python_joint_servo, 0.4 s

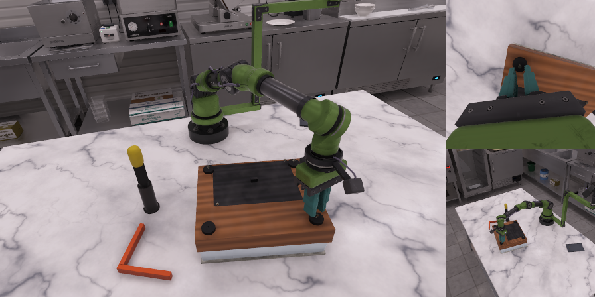R joints -9 62 16 32 -47 102 151, 590 142 132, 5 1 -100, 26 -96 0, 18. Camera 941 -127 592, -80 16 -58, 23 97 -5
arm.servo_j([-0.158, 1.085, 0.287, 0.552, -0.814, 1.780, 2.629])
arm.gripper.move(0.018)

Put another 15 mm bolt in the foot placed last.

arm.servo_j([-0.153, 1.084, 0.290, 0.575, -0.804, 1.752, 2.644])
